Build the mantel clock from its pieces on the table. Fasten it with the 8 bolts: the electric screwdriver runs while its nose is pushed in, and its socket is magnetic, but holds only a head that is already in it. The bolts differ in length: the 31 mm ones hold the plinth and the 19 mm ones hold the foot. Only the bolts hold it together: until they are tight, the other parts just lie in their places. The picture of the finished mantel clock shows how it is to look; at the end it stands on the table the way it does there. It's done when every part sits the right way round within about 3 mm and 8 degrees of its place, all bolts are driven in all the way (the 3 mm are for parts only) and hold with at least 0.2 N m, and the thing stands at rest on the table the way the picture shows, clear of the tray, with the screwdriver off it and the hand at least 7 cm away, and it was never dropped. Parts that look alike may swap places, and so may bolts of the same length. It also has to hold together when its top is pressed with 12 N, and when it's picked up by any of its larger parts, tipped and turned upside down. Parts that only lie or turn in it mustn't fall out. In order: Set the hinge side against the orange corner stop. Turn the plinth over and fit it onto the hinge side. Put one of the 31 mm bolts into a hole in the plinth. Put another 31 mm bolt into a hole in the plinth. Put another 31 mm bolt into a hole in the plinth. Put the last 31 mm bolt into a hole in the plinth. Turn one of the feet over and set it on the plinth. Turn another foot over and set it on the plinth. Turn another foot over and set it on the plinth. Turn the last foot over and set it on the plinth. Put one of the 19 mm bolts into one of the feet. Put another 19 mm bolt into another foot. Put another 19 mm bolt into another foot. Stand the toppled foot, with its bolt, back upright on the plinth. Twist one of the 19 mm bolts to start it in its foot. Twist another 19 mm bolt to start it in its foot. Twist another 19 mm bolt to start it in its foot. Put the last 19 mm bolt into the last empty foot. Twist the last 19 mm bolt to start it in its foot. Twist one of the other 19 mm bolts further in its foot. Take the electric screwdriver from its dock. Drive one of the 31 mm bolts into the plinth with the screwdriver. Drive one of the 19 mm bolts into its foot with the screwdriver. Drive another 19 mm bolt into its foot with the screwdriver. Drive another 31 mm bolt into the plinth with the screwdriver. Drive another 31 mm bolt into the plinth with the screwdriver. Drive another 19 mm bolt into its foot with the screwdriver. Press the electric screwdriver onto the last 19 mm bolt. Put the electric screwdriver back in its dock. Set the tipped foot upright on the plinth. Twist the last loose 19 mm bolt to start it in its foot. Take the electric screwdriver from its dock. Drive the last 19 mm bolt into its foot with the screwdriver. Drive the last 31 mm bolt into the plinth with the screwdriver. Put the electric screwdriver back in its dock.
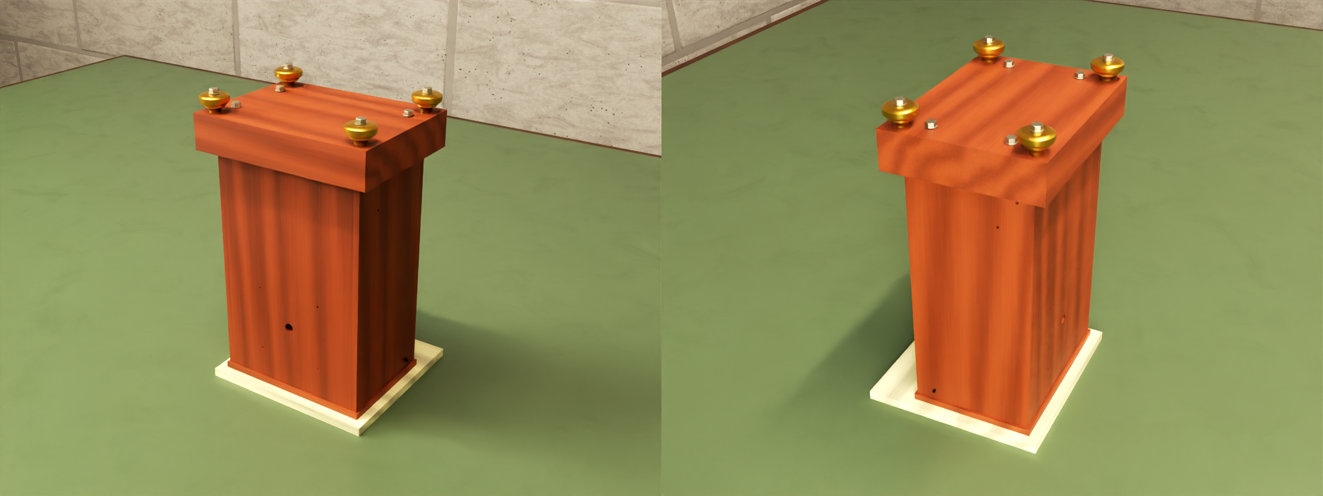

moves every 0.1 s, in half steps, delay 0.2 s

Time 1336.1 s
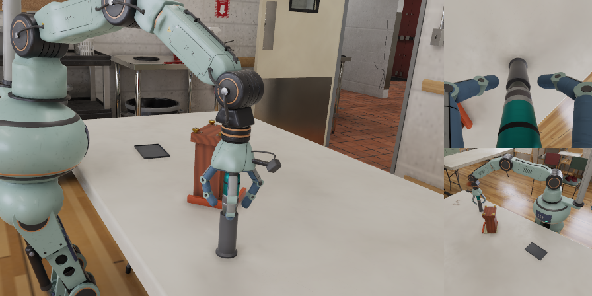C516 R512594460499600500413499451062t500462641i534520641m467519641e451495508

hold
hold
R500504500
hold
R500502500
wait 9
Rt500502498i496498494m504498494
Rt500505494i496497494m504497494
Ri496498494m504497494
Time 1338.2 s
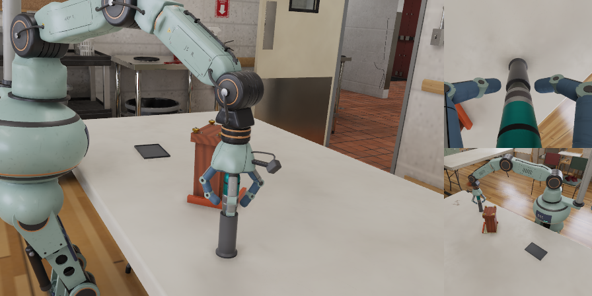C516 R512594460499600500413499451049t500466635i527516633m473515633e451495508

Rt500503498
Rt500501501i498499499m502499499
Rt500503501i494497498m506497498
Rt500506499i490494496m510494496
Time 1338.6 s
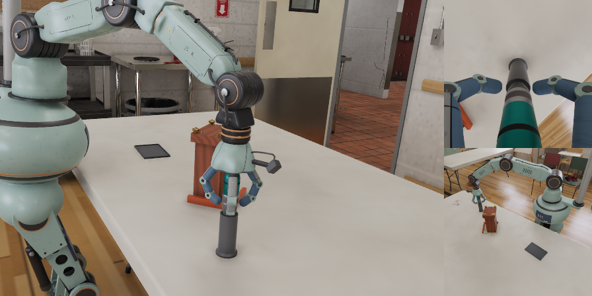C516 R512594460499600500413499451045t500468633i526515632m474515632e451495508

Rt500512494i485491491m516491491
Rt500519488i478487485m522487485
Rt500515491
Rt500513492i479488486m521489486
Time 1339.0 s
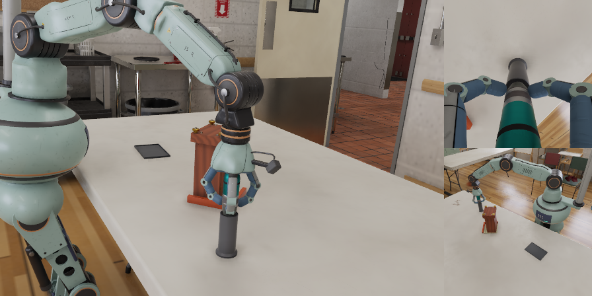C516 R512595459499600500413499451029t500477631i519511630m481510630e451495508

Rt500513493
hold
Rt500512493i480488486m520489487
Rt500511493i481489487m519490488
Ri482489488m518491488
Rt500510494i482490489m517491489
Rt500509494i483490489
hold
Ri483491490m516492490
Rt500509495i484491490
hold
hold
hold
Rm515492491
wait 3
Rt500508495
R503496501
R503478501
R503452501
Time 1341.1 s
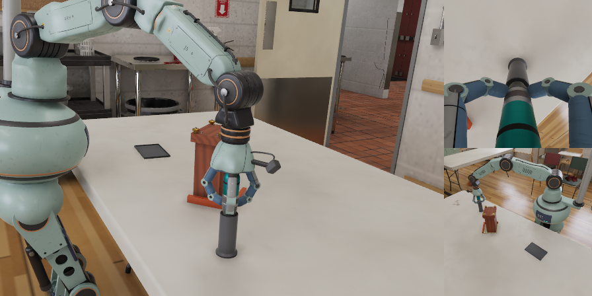C516 R512594459499600500413499451028t500477631i519511631m481510631e451495508

R503426501
R501412497
R499404498i485492491
R498404505m515493491
